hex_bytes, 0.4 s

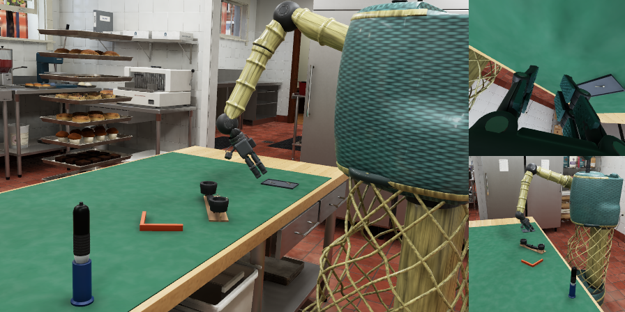R 124 424 1849, 61 80 2, -3 0 100, 39. Base. Camera 523, 1 20 98, 100 -5 0

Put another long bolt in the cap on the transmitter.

771ACF8FD9FD5C8A1EA5B800800800
